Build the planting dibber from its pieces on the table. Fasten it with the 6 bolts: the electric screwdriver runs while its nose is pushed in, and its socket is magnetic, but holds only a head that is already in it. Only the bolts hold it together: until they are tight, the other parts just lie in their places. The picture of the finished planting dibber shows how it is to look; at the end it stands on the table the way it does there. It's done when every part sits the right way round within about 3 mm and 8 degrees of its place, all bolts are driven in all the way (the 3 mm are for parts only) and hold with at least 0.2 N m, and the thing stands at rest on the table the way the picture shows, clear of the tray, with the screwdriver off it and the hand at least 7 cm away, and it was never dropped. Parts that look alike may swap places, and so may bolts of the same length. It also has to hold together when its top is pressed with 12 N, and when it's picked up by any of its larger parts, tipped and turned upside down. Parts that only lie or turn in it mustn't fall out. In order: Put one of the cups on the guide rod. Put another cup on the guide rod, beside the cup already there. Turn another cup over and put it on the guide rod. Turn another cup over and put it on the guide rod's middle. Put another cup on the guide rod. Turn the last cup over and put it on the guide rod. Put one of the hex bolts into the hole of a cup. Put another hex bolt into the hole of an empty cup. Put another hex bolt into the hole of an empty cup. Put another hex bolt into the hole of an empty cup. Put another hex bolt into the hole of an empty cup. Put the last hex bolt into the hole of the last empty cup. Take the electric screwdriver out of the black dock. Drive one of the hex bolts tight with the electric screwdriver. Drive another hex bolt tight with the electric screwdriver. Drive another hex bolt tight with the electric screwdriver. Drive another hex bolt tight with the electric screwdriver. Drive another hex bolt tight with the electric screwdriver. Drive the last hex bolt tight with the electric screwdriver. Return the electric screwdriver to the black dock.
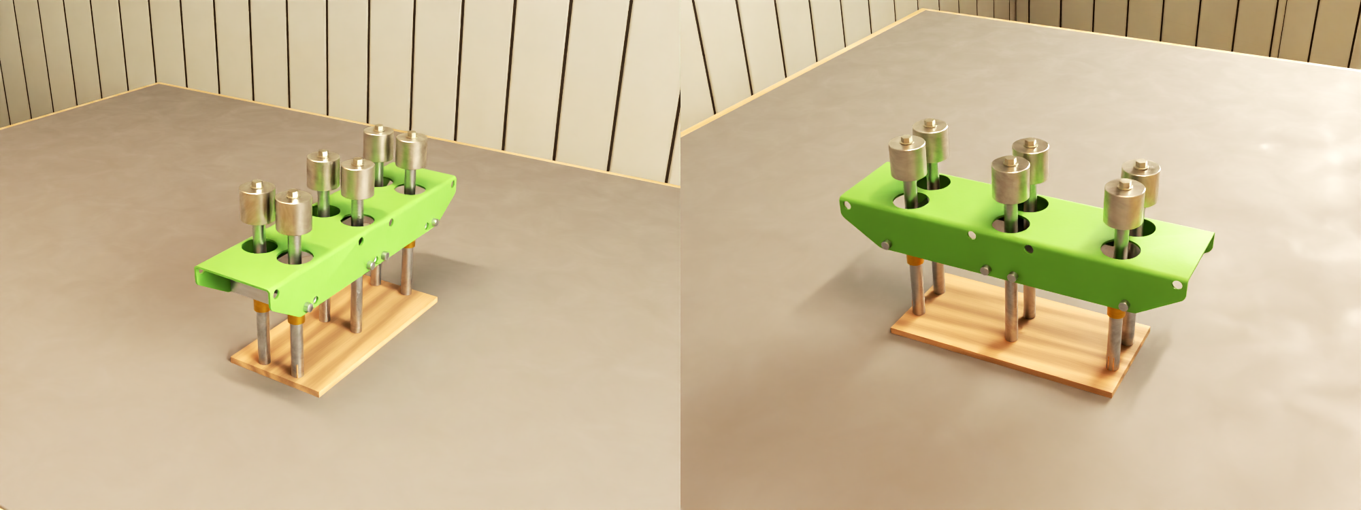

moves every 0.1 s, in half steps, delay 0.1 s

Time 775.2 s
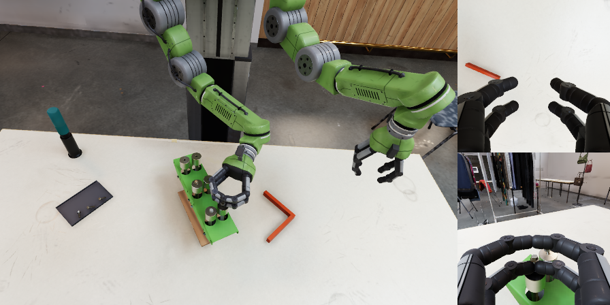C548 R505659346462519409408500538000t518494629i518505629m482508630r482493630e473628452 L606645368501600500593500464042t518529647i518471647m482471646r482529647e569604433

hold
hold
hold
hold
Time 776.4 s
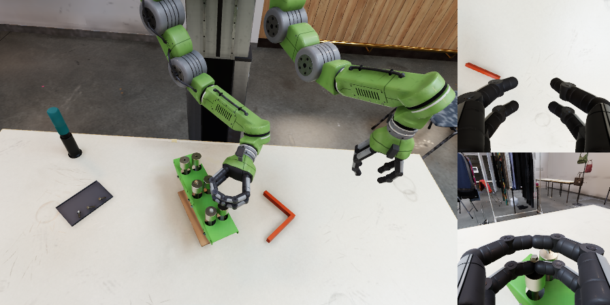C548 R505660346463519409408500538000t518494629i518505629m482508630r482493630e473628452 L606645368501600500593500464042t518529647i518471647m482471646r482529647e569604433

hold
hold
hold
hold
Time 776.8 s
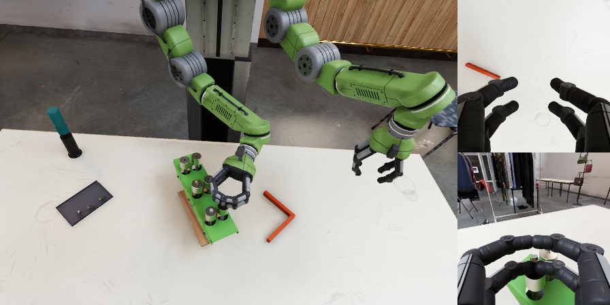C548 R506660346463519409408500538000t518494629i518505629m482508630r482493630e473628452 L606645368501600500593500464042t518529647i518471647m482471646r482529647e569604433

hold
hold
hold
hold
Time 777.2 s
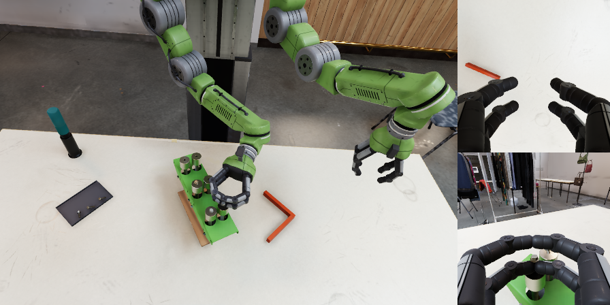C548 R506660346463519409408500538000t518494629i518505629m482508630r482493630e473628452 L606645368501600500593500464042t518529647i518471647m482471646r482529647e569604433

hold
hold
hold
hold
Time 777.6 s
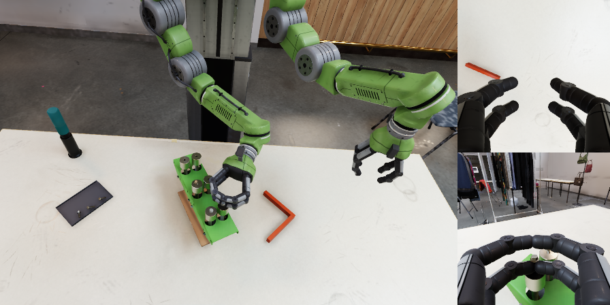C548 R506660346463519409408500538000t518494629i518505629m482508630r482493630e473628452 L606645368501600500593500464042t518529647i518471647m482471646r482529647e569604433

hold
hold
hold
hold
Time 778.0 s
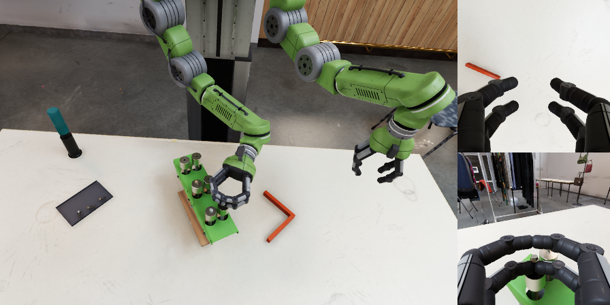C548 R506660346463519409408500538000t518494629i518505629m482508630r482493630e473628452 L606645368501600500593500464042t518529647i518471647m482471646r482529647e569604433

hold
hold
hold
hold
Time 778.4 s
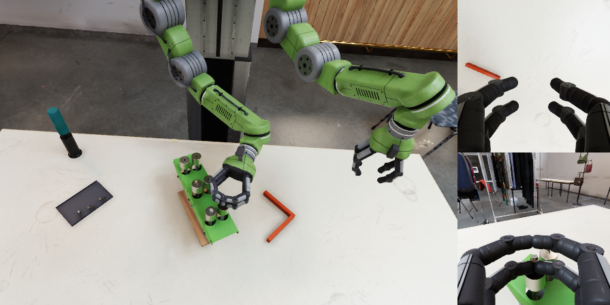C548 R506660346463519409408500538000t518494629i518505629m482508630r482493630e473628452 L606645368501600500593500464042t518529647i518471647m482471646r482529647e569604433

hold
hold
hold
hold
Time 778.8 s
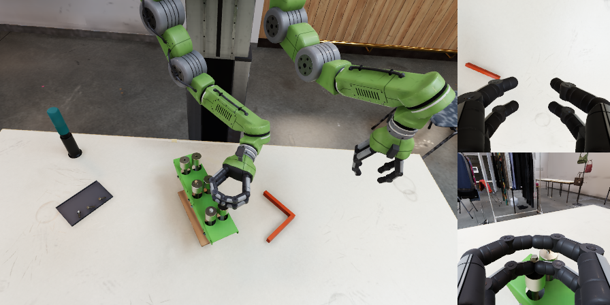C548 R506660346463519409408500538000t518494629i518505629m482508630r482493630e473628452 L606645368501600500593500464042t518529647i518471647m482471646r482529647e569604433

hold
hold
hold
hold
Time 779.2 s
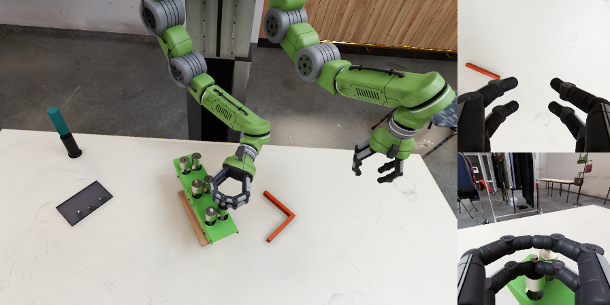C548 R506660346463519409408500538000t518494629i518505629m482508630r482493630e473628452 L606645368501600500593500464042t518529647i518471647m482471646r482529647e569604433

hold
hold
hold
hold
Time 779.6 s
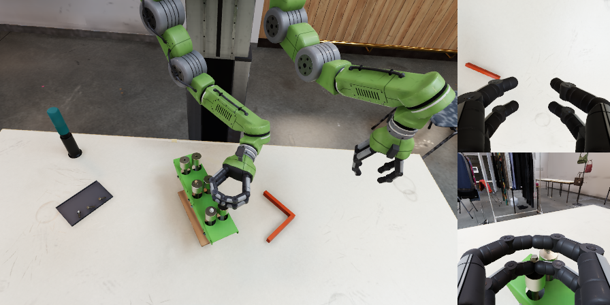C548 R506660346463519409408500538000t518494629i518505629m482508630r482493630e473628452 L606645368501600500593500464042t518529647i518471647m482471646r482529647e569604433

hold
hold
hold
hold
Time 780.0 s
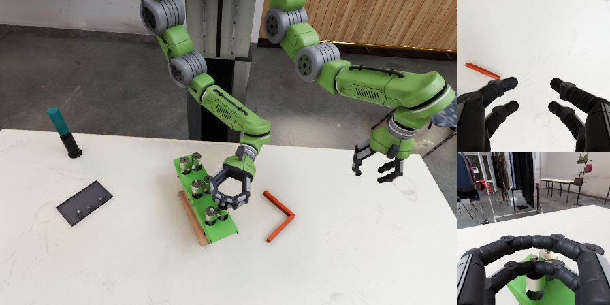C548 R506660346463519409408500538000t518494629i518505629m482508630r482493630e473628452 L606645368501600500593500464042t518529647i518471647m482471646r482529647e569604433

hold
hold
hold
hold
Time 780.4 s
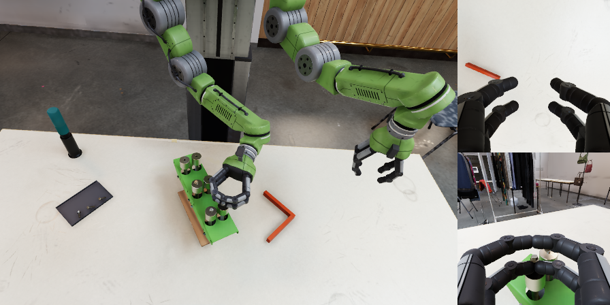C548 R506660346463519409408500538000t518494629i518505629m482508630r482493630e473628452 L606645368501600500593500464042t518529647i518471647m482471646r482529647e569604433

hold
hold
hold
hold
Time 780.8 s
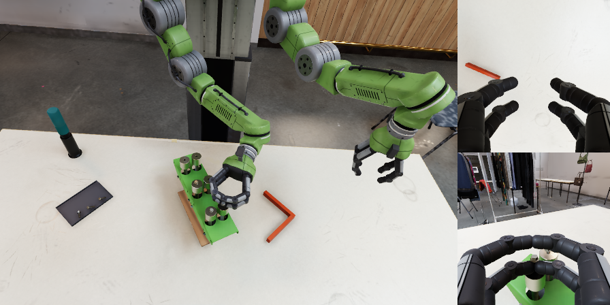C548 R506660346463519409408500538000t518494629i518505629m482508630r482493630e473628452 L606645368501600500593500464042t518529647i518471647m482471646r482529647e569604433

hold
hold
hold
hold
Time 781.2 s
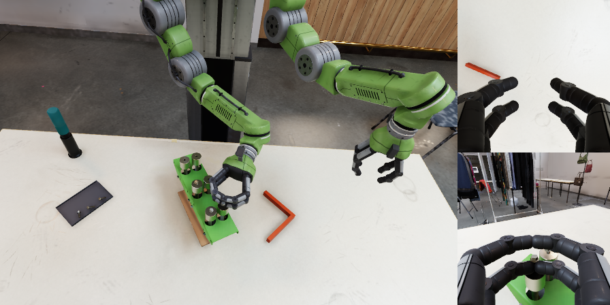C548 R506660346463519409408500538000t518494629i518505629m482508630r482493630e473628452 L606645368501600500593500464042t518529647i518471647m482471646r482529647e569604433

hold
hold
hold
hold
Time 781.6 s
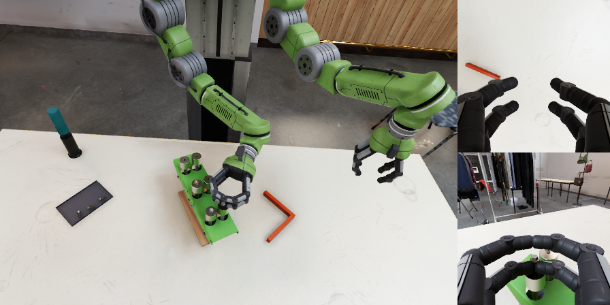C548 R506660346463519409408500538000t518494629i518505629m482508630r482493630e473628452 L606645368501600500593500464042t518529647i518471647m482471646r482529647e569604433

hold
hold
hold
hold
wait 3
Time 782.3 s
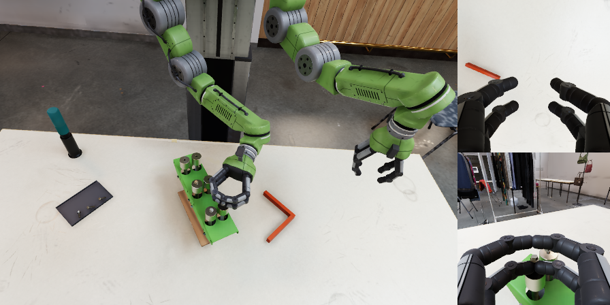C548 R506660346463519409408500538000t518494629i518505629m482508630r482493630e473628452 L606645368501600500593500464042t518529647i518471647m482471646r482529647e569604433

hold
hold
hold
hold
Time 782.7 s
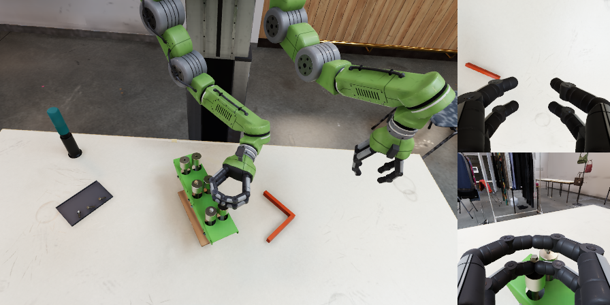C548 R506660346463519409408500538000t518494629i518505629m482508630r482493630e473628452 L606645368501600500593500464042t518529647i518471647m482471646r482529647e569604433

hold
hold
hold
hold
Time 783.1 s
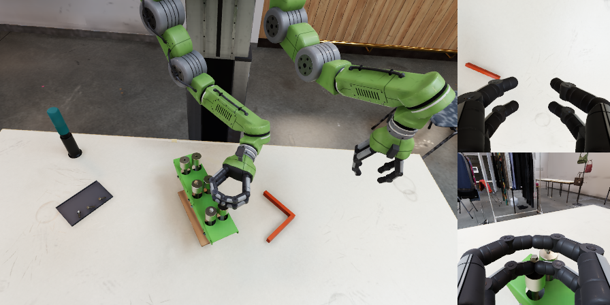C548 R506660346463519409408500538000t518494629i518505629m482508630r482493630e473628452 L606645368501600500593500464042t518529647i518471647m482471646r482529647e569604433

hold
hold
hold
hold
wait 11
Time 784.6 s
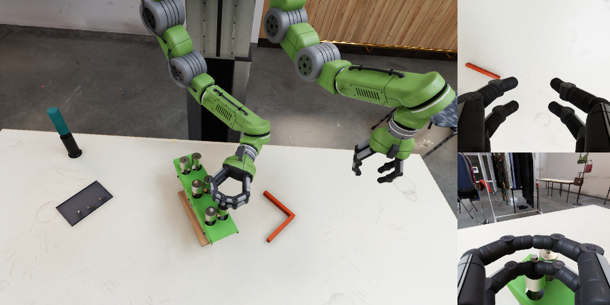C548 R506660346463519409408500538000t518494629i518505629m482508630r482493630e473628452 L606645368501600500593500464042t518529647i518471647m482471646r482529647e569604433

hold
hold
hold
hold
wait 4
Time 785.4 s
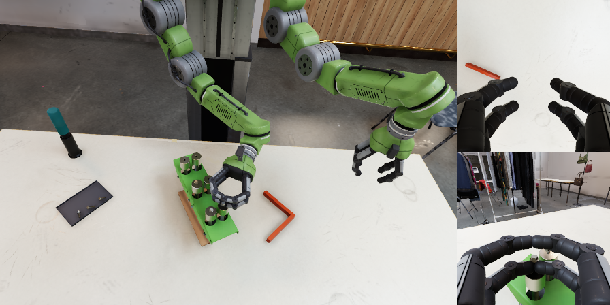C548 R506660346463519409408500538000t518494629i518505629m482508630r482493630e473628452 L606645368501600500593500464042t518529647i518471647m482471646r482529647e569604433

hold
hold
hold
hold
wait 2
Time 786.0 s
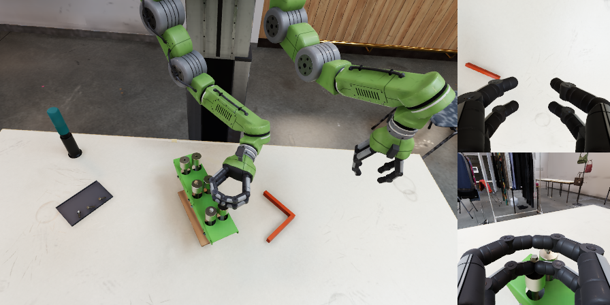C548 R506660346463519409408500538000t518494629i518505629m482508630r482493630e473628452 L606645368501600500593500464042t518529647i518471647m482471646r482529647e569604433

hold
hold
hold
hold
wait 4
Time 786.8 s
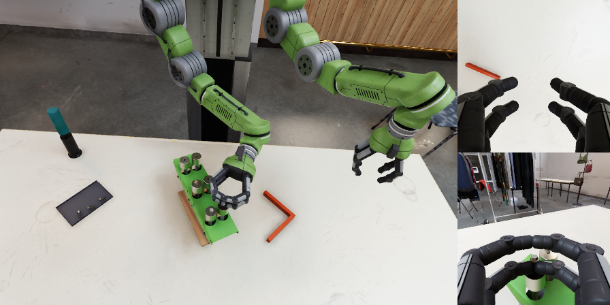C548 R506660346463519409408500538000t518494629i518505629m482508630r482493630e473628452 L606645368501600500593500464042t518529647i518471647m482471646r482529647e569604433

hold
hold
hold
hold
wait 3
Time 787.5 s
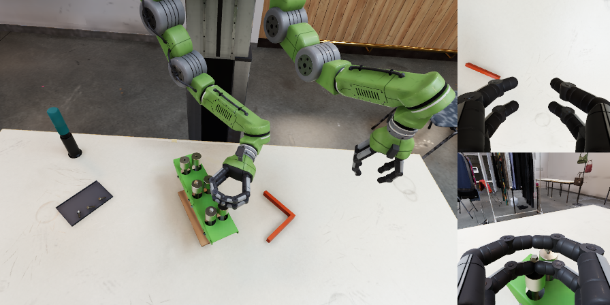C548 R506660346463519409408500538000t518494629i518505629m482508630r482493630e473628452 L606645368501600500593500464042t518529647i518471647m482471646r482529647e569604433

hold
hold
hold
hold
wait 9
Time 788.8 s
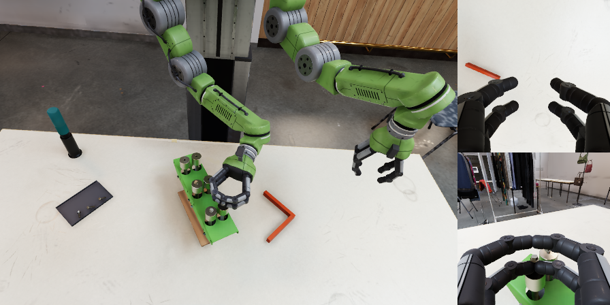C548 R506660346463519409408500538000t518494629i518505629m482508630r482493630e473628452 L606645368501600500593500464042t518529647i518471647m482471646r482529647e569604433

hold
hold
hold
hold
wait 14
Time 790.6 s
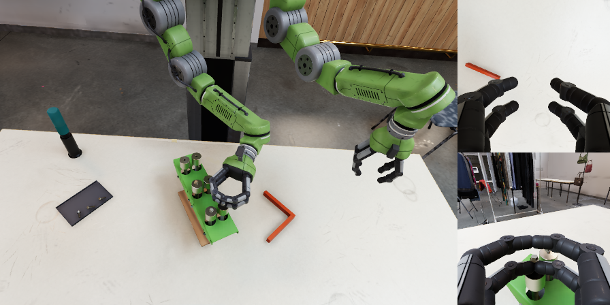C548 R506660346463519409408500538000t518494629i518505629m482508630r482493630e473628452 L606645368501600500593500464042t518529647i518471647m482471646r482529647e569604433

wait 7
Rt500504497i500492495m500490494r500509494
Rt500497500i500501499m500499498r500500498
Rt500491502i500510501m500507500r500492500
R498500502t500490502i500512502m500509501r500490501
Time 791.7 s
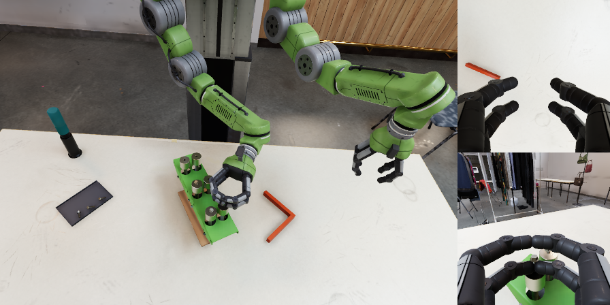C548 R506660346462519409408500538000t518492629i518505629m482508629r482493629e473628452 L606645368501600500593500464042t518529647i518471647m482471646r482529647e569604433

Rt500493501m500509502r500490502
Rr500495501
Rm500503501r500497501
Rm500502500r500499500
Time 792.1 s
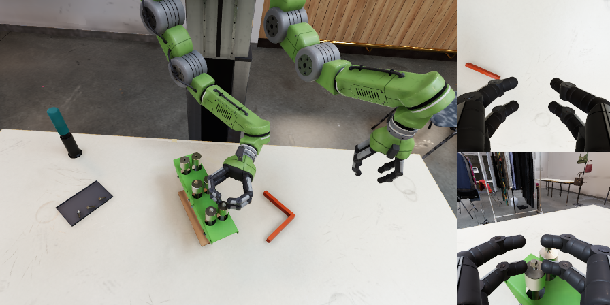C548 R506660346463519409408500538017t518483631i518516631m482517631r482483631e473628452 L606645368501600500593500464042t518529647i518471647m482471646r482529647e569604433

R499490506i500501500m500502500
R501480510t500502500i500499500m500500501r500501500
R497472514t500502499i500498499m500498499r500502499
R487468517500502500500t500505498i500493497m500492497r500507497
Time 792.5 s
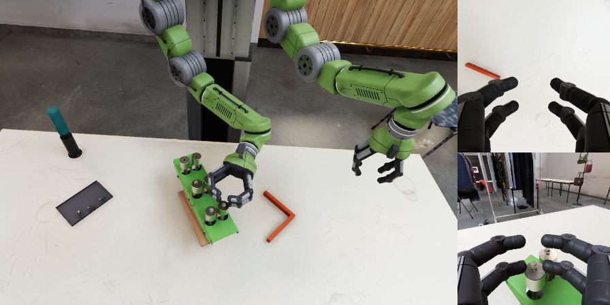C548 R506657347463519409408500538016t518484630i518516631m482518631r482483631e473628453 L606645368501600500593500464042t518529647i518471647m482471646r482529647e569604433

R467472517502506496500t500507496i500488494m500487493r500512494
R445480515505510492500t500508496i500487493m500487493r500513493
R423486512511520483500t500497502i500504503m500503503r500497503
R409490514514532475500
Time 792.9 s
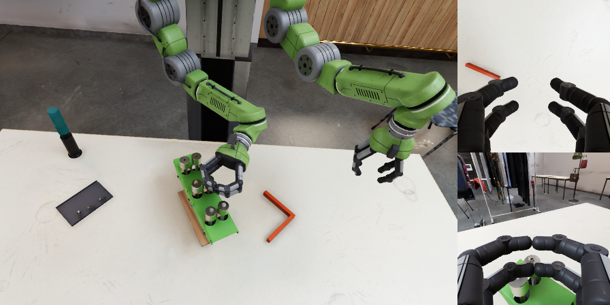C548 R497653350459524412410503543000t518491627i518505625m482507625r482494625e468630457 L606645368501600500593500464042t518529647i518471647m482471646r482529647e569604433

R401496514515542469500i500509505
R395506517515548465500
R395514519515552463500m500501500
R395518519513552461500r500499500
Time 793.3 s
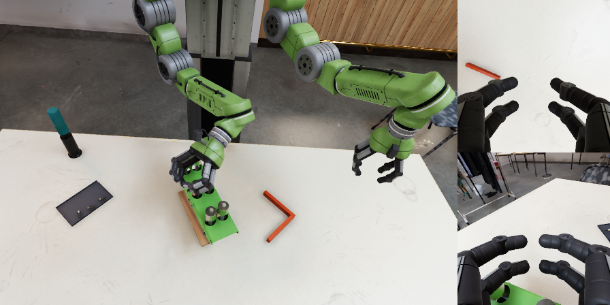C548 R476653354443545431429516569013t518485630i518514631m482514631r482486631e463630457 L606645368501600500593500464042t518529647i518471647m482471646r482529647e569604433

R397524515511554461500
R399530512509556461500
R398532508509558461500
R396534507507558461500
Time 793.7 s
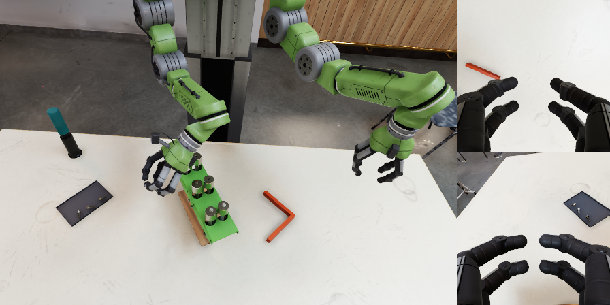C548 R455660358438567458467526591013t518485630i518514631m482514631r482485631e459628452 L606645368501600500593500464042t518529647i518471647m482471646r482529647e569604433

R394536507503558462500
R395540511501558464500
R401546510501558464500
R405554512499558464500
